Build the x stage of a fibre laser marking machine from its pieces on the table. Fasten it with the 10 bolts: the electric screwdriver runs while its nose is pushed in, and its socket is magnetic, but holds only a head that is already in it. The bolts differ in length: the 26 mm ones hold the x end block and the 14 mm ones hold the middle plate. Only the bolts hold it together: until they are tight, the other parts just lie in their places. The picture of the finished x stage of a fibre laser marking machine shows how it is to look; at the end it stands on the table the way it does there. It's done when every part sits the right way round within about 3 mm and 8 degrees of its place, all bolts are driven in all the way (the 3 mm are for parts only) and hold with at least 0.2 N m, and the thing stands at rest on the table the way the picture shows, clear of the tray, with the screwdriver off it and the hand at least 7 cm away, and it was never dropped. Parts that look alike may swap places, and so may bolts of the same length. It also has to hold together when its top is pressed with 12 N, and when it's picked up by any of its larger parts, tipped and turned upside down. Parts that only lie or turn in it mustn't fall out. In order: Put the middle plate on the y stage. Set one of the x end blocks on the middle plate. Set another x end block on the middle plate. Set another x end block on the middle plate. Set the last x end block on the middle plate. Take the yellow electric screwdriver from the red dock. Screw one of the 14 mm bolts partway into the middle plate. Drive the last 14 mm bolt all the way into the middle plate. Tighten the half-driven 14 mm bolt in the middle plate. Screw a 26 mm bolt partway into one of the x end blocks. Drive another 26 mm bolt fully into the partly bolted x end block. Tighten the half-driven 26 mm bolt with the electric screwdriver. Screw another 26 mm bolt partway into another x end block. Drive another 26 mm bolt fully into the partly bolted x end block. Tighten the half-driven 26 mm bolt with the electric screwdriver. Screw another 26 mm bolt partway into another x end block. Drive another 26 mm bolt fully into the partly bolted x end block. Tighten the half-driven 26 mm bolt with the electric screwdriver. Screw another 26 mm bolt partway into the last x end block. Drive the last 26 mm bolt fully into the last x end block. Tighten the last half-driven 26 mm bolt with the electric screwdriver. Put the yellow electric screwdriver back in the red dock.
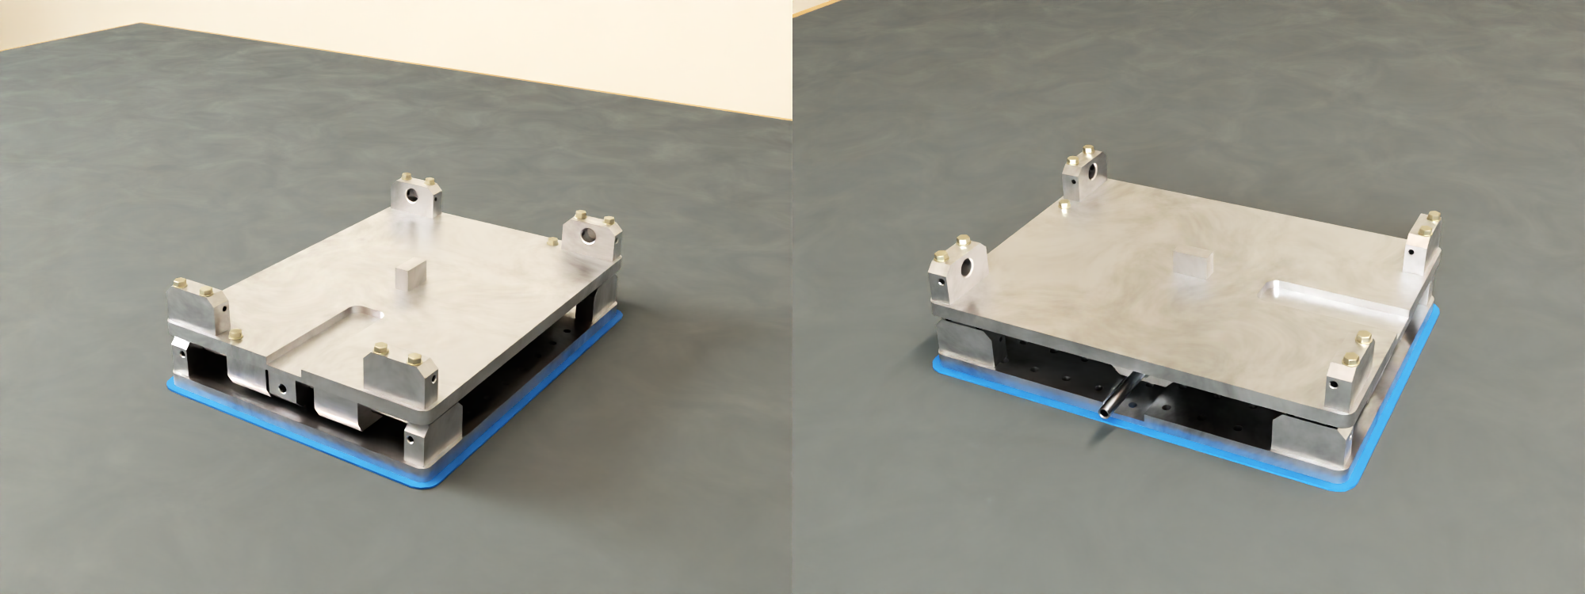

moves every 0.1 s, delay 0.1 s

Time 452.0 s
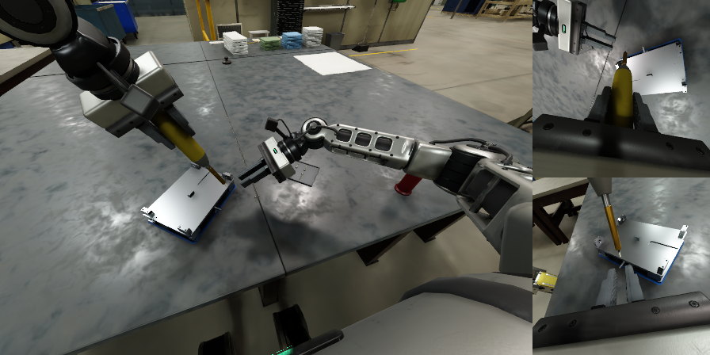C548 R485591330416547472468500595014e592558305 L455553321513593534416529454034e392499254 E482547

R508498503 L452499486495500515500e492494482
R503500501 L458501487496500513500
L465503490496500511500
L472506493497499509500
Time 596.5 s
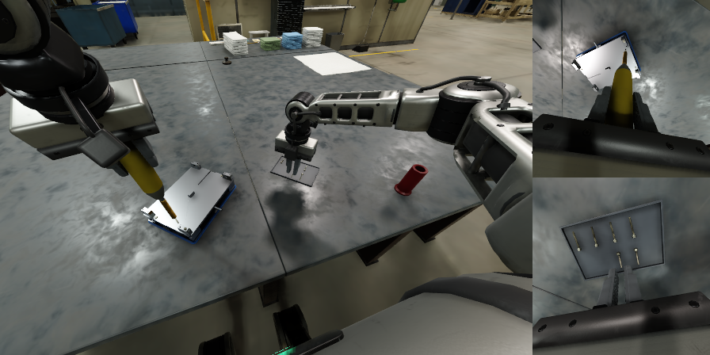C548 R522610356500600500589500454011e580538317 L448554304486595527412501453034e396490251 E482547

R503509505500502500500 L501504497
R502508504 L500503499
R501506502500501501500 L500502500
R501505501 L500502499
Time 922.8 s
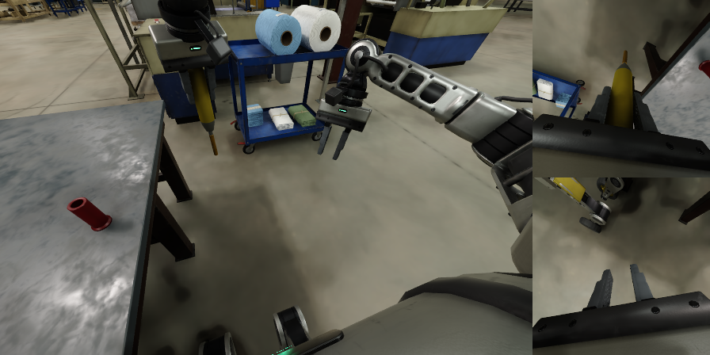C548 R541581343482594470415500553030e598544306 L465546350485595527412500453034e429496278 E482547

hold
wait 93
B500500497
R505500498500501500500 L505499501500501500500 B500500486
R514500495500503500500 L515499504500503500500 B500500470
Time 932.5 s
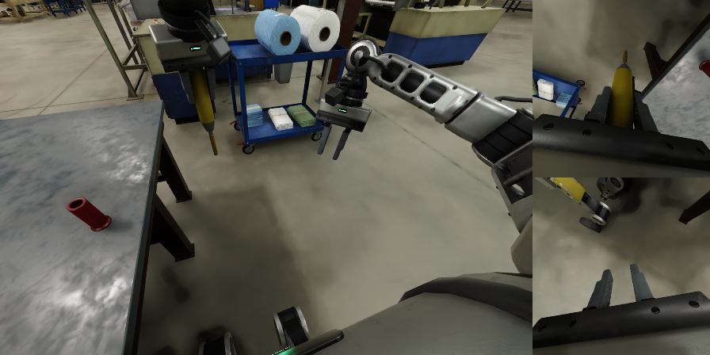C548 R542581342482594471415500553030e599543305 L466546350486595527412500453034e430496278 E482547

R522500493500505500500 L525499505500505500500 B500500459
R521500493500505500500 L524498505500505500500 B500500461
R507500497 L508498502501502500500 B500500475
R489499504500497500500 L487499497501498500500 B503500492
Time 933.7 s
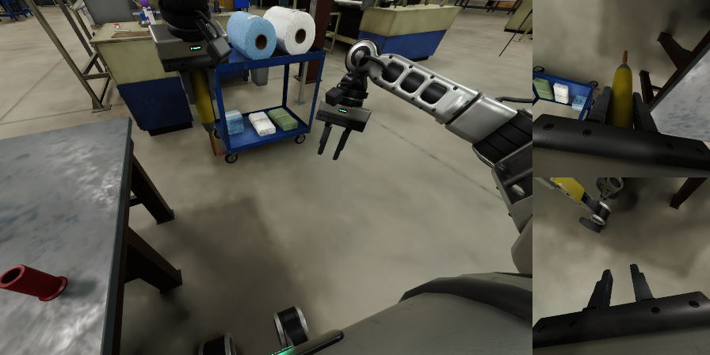C548 R541581343481594471415500553030e598544306 L465546350485595527412500453034e429497279 E482547

B565500500
R500500500 L500499500 B564500500
B560500500
B554500500
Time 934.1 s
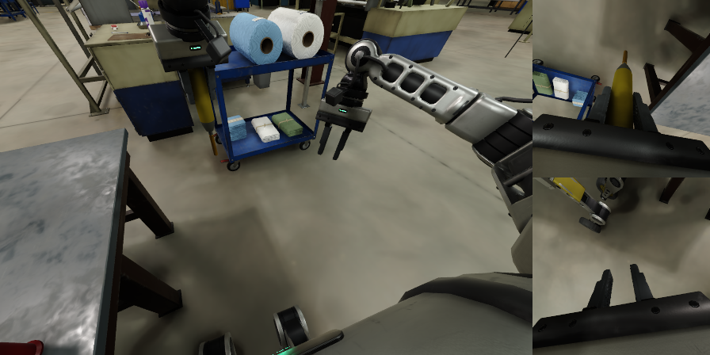C548 R541581343481594471415500553030e598544306 L465546350485595527412500453034e429497278 E482547

B547500500
L500498499501500500500 B538500500
Le501496498 B528500500
B517500500
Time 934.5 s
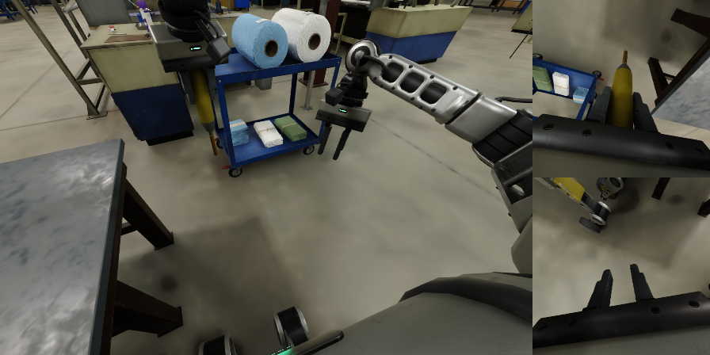C548 R541581343482594471415500553030e598544305 L465546350485595527412500453034e429497278 E482547

hold
R499499499 L500498498 B500500504
R496499500500499500500 L496498497500499500500 B499500510
R492500503500498500500 L491499497500498500500 B500500517
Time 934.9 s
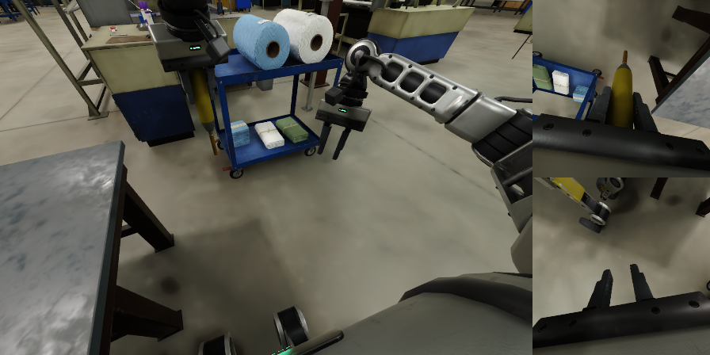C548 R540581343481594471415500552030e597544307 L464546350485595527412500452034e428496278 E482547

R489500504500497500500 L488500497500497500500 B501500523
R488500503500497500500 L488499496500497500500 B501500529
R488500502500497500500 L487498495500497500500 B500500535
R488500502500497500500 L487499495500498500500 B500500541
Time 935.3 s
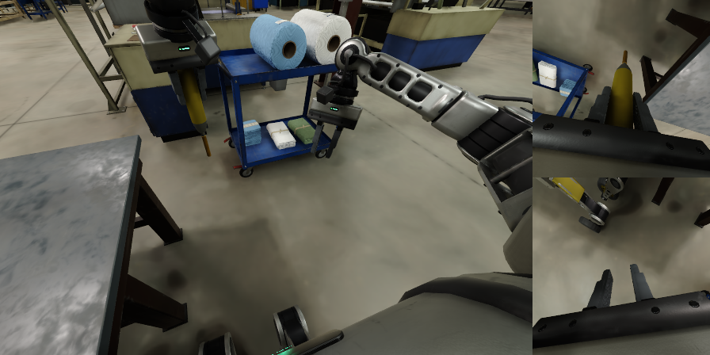C548 R535581344483594469413500548030e593544309 L459546348484595526414500448034e424496276 E482547

R488499503500497500500 L488498495500498500500 B500500546
R488500503 L489499495500497500500 B500500552
R489500502500498500500 L489499495500497500500 B500500557
R489499502501497500500 L489498495500498500500 B500500562
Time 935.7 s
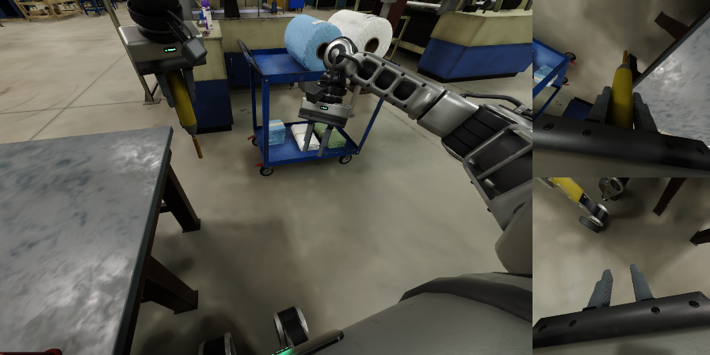C548 R530581346484594469411500545030e588545312 L454546346483595526416500445034e420495274 E482547

R490500502 L490498496500498500500 B500500566
R491500501500498500500 L492499496500498500500 B500500570
R492500501500498500500 L493499496500498500500 B500500573
R493500501 L493498497500498500500e497496496 B500500576
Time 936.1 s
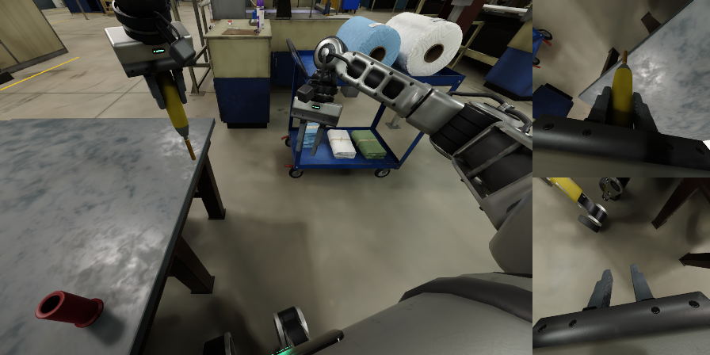C548 R526581346485594468409500542030e584545314 L450546345482595525418500443034e417495273 E482547

R494500501500499500500 L494498497 B500500578
R494499501500499500500 L495498497500499500500 B500500581
R495499500500499500500 L495499497 B500500582
R496500500501499500500 L495499498500499501500 B500500583
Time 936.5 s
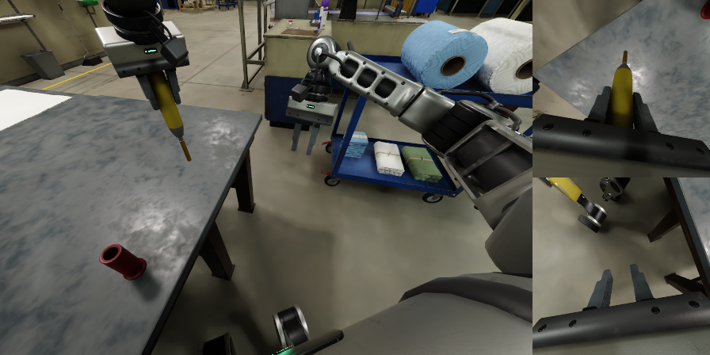C548 R523581347486594468409500541030e582545315 L448546344482595525419500441034e415494271 E482547

R497500500501499500500 L497499498500499501500 B500500584
R498500500 L499499498500499500500 B500500584
B500500584
L501498500 B500500583
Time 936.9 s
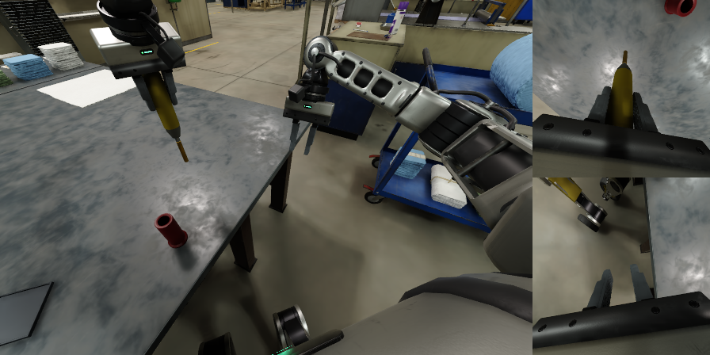C548 R522581347486594468408500540030e581545316 L447546343481595525420500440034e415494271 E482547

R501500499 B500500581
R503500499 L503499501 B500500579
R504500499500501500500 L504499501500501500500 B500500577
R504499499 L505499501 B500500574
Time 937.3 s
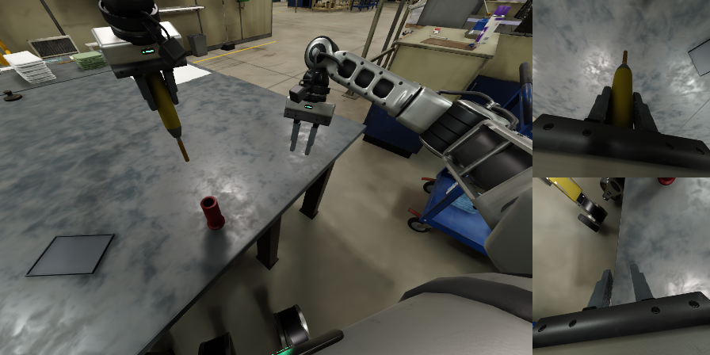C548 R523581347486594468408500540030e582545315 L448546344482595525419500441034e416494271 E482547

R505499499500501500500 L505498502500501500500 B500500570
R507500499500502500500 L507499503500502500500 B500500566
R508500499 L508499503 B500500562
R508500499500502500500 L508499503500502501500 B500500558
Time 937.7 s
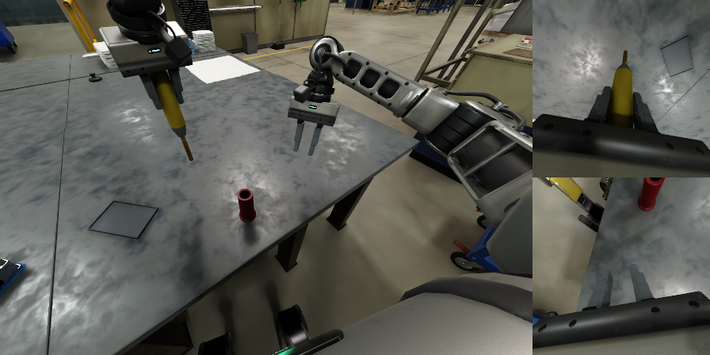C548 R526581346485594468409500542030e584545314 L450546345482595525418500442034e418495273 E482547

R508500498500502500500 L508498503 B500500553
R509500498500502500500 L509498503501502500500 B500500548
R511500498500502500500 L510498504501502500500 B500500542
R511500497500502500500 L512499504500503500500 B500500536
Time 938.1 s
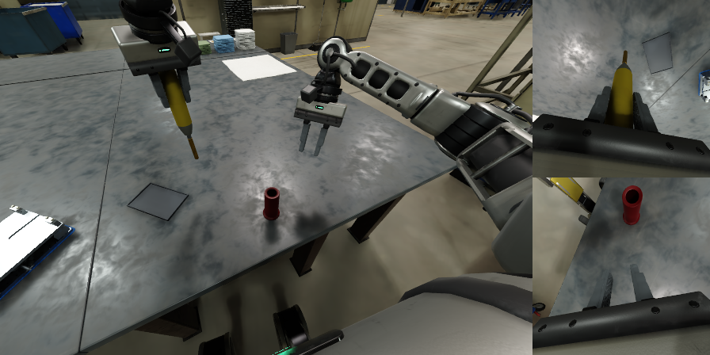C548 R530581346485594469411500545030e588545312 L454546346483595526417500445034e421495274 E482547

R512500497500503500500 L513499504500503500500 B500500530
R512500497500503501500 L512499504500503500500 B500500524
R512500497500503501500 L512499504500502500500 B500500517
R512500497500503500500 L513499504500503500500e511499503 B500500511
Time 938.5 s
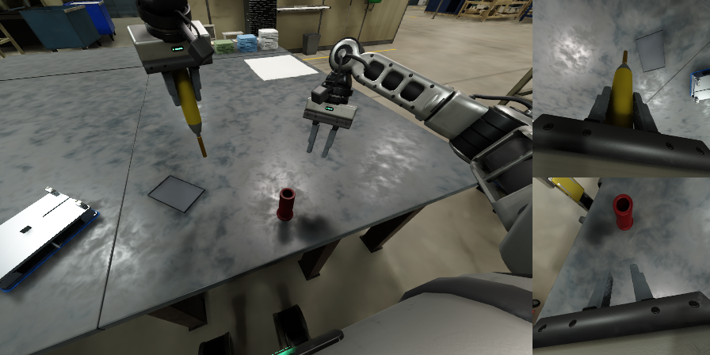C548 R535581344483594470413500549030e593545309 L459546348484595526414500448034e425496276 E482547

R513500497500503500500 L514499504500503500500
R512500497500502500500 L512498503500502500500
R509500497500502500500 L510499502500502500500
R505499498 L506499502
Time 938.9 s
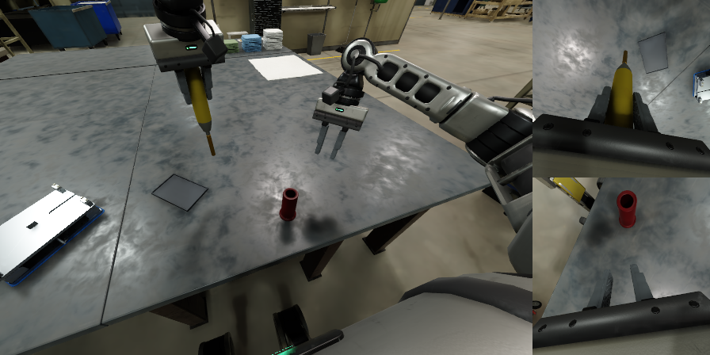C548 R540581343482594470415500552030e597544306 L465546350485595527412500452034e429496278 E482547

R502499499
hold
hold
R501500500
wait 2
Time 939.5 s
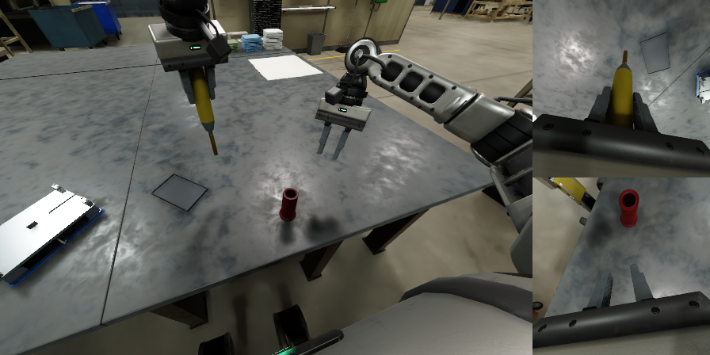C548 R541581343482594470415500552030e597544306 L465546350485595527412500452034e429497278 E482547

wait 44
L503499498500502500500
L513498493500508500500
L523498488500514500500
L528498485500516500500
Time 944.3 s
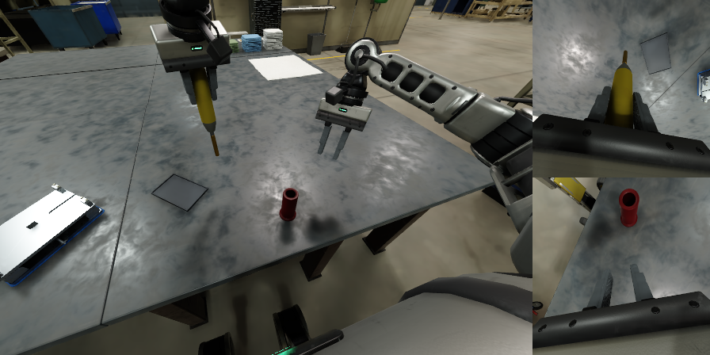C548 R541581343482594470415500552030e598544306 L469546348487595528409500459034e429496278 E482547

L529498485500517500500
L529498485500517500500
L529498485500517500500
L528498485500517500500e505496499
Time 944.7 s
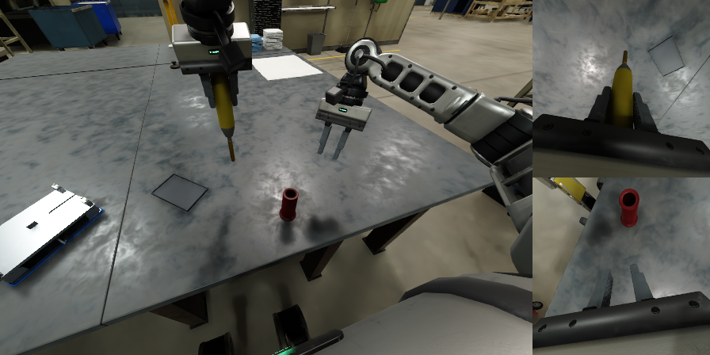C548 R541581343482594470415500552030e597544306 L481545342495595530401499484034e430495278 E482547

L528498485500516500500
L528498484500516500500
L529499484500517499500
L528499485500517499500
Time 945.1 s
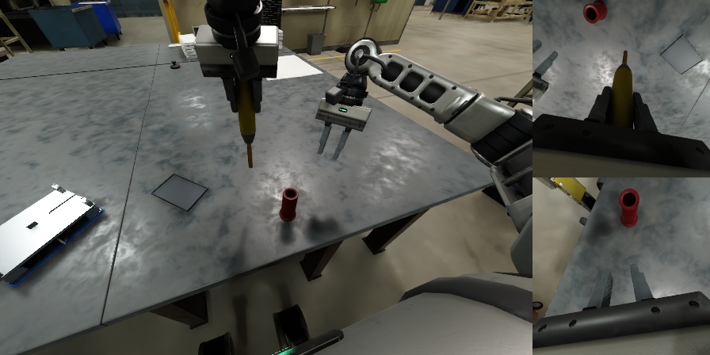C548 R541581343482594470415500552030e597544306 L494545335502595531400500509034e433495278 E482547

L528499485500517500500
L528499484500517500500
L527499484500516500500e510499501
L526499485500515500500
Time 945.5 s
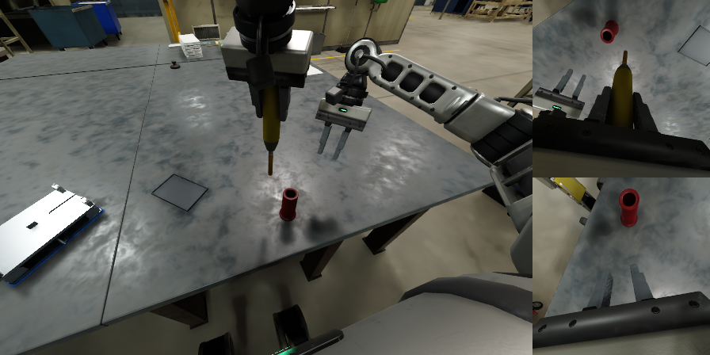C548 R541581343482594470415500552030e597544306 L506545328511595529406500535034e437495279 E482547

L524500487500514500500
L519505489500512500500
L513507492500508499500
L507505495500504499500
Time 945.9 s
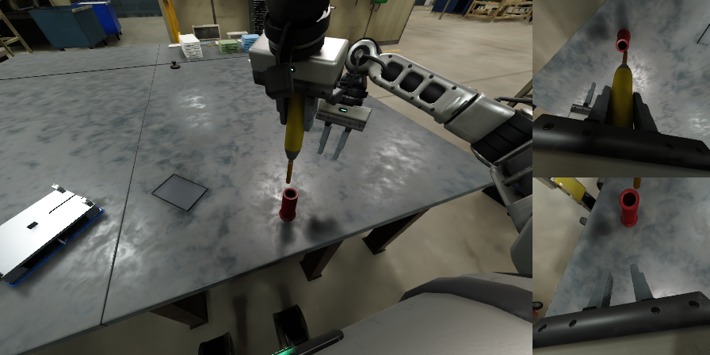C548 R541581343482594470415500552030e597544306 L516547323516595526415500552034e440497280 E482547

hold
L500499500
hold
hold
hold
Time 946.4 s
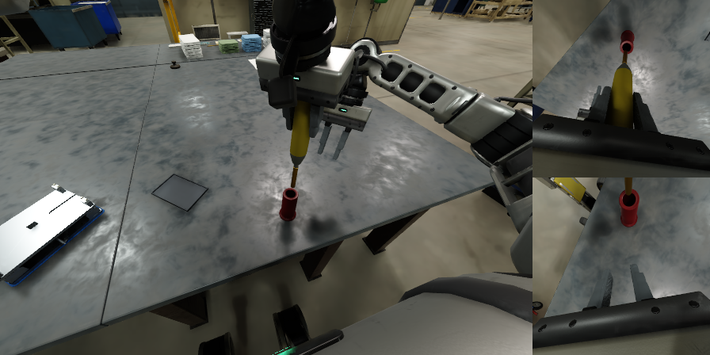C548 R541581343482594470415500552030e597544306 L517548322517595526416500554034e440497281 E482547

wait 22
L500500500
L500507500
L499516500
L498523500
L498527500e499508504
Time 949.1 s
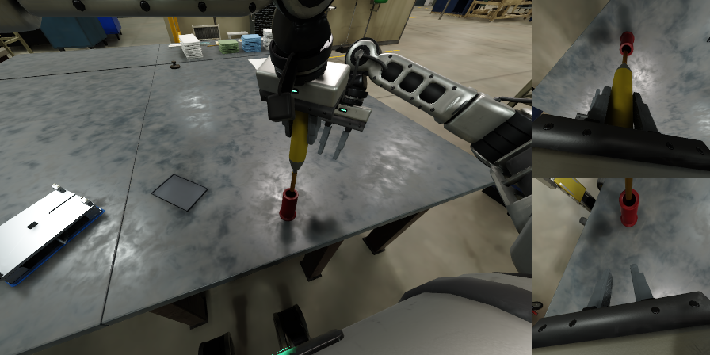C548 R541581343482594470415500552030e597544306 L516554322517595526416500554034e440500282 E482547

L500531500
L501533500
L500530499
L499525499
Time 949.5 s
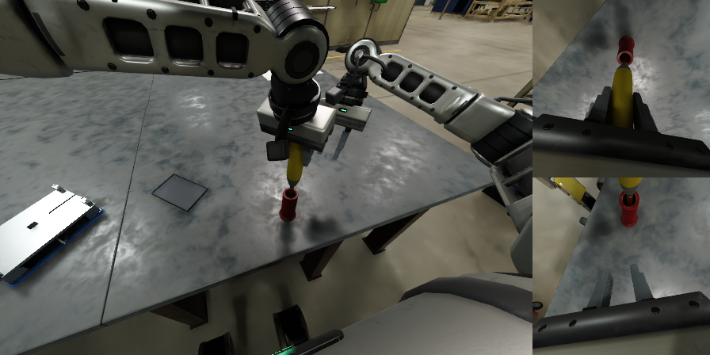C548 R541581343482594470415500552030e597544306 L516569322517595526416500554034e440506284 E482547

L499519499
L499514500
L500509500e502501501
L500507500
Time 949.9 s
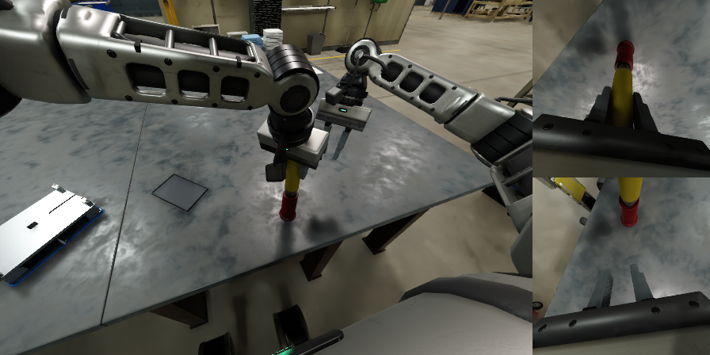C548 R541581343482594470415500552030e597544306 L516576322517595525416501554034e440509285 E482547

L500504501
L500502502501500500500
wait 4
L500501502501500500514
L500502502501500500506
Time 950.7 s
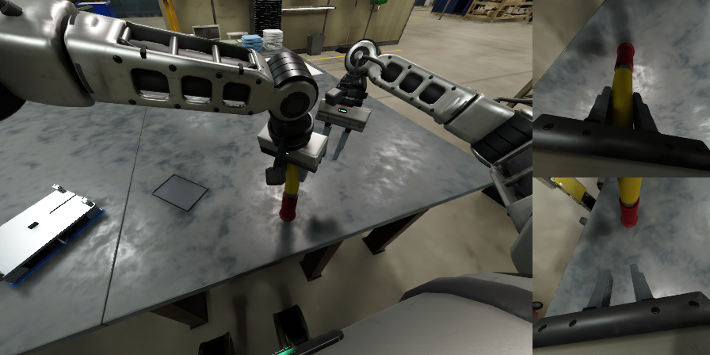C548 R541581343482594470415500552030e598544306 L516577322517595525416501554034e440509285 E482547

hold
hold
L500500499500500500516
hold
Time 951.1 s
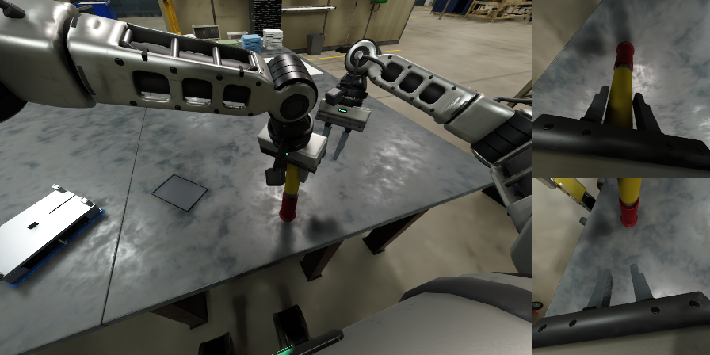C548 R541581343482594470415500552030e597544306 L516577322517595526416500554045e440509285 E482547

L500500500500500500505
L497499496
L493498490500500500505
L491497485
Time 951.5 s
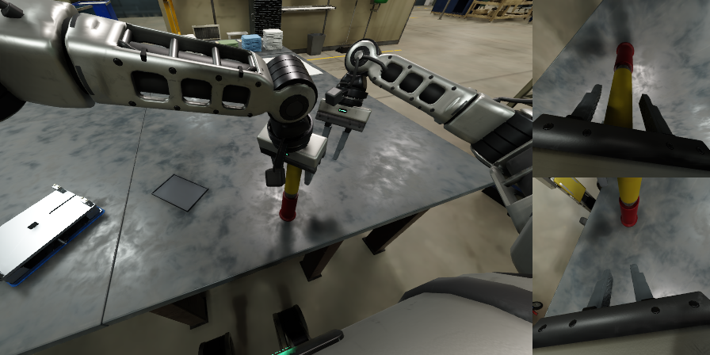C548 R541581343482594470415500552030e597544306 L515577321517595526416500554066e438508285 E482547

L490496484500500500503
L489494483
L489492482
L488489481
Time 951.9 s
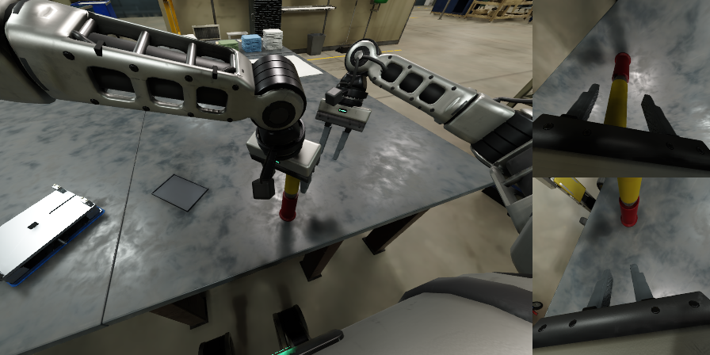C548 R541581343482594470415500552030e597544306 L511575314517595526416500554069e432505283 E482547

L486487480e485485490
L485485478
L485482477500500500504
L489486483
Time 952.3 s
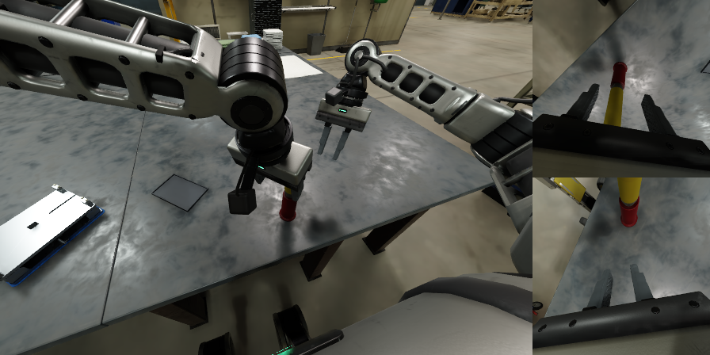C548 R541581343482594470415500552030e597544306 L505569304517595526416500554070e425499278 E482547

L495495493500500500497
L500500499
hold
hold
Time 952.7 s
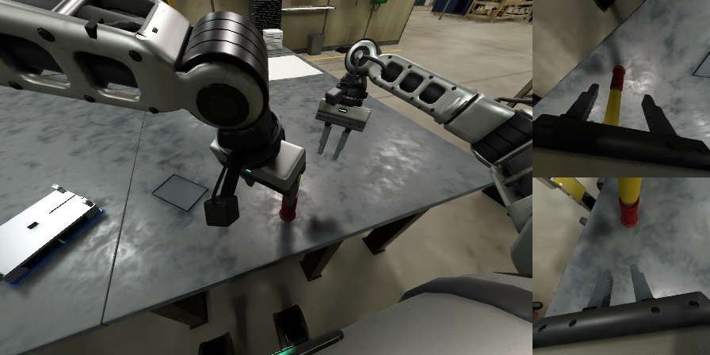C548 R541581343482594470415500552030e597544306 L502566301517595526416500554070e423498277 E482547

hold
hold
hold
hold
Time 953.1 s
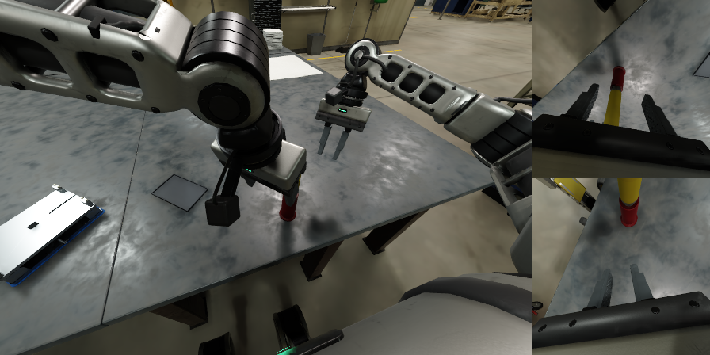C548 R541581343482594470415500552030e597544306 L503566301517595526416500554070e423498277 E482547

hold
hold
hold
hold
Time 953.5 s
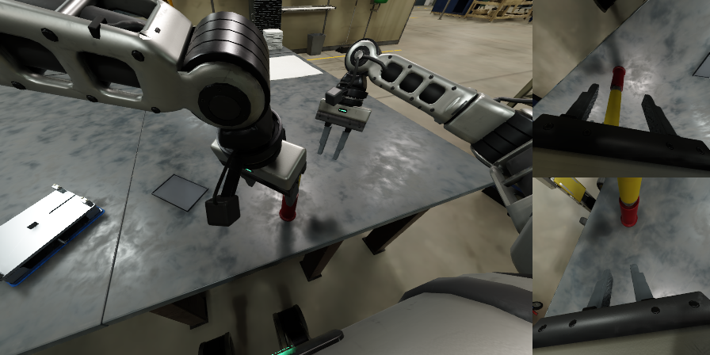C548 R541581343482594470415500552030e597544306 L503566301517595526416500554070e423498277 E482547

done
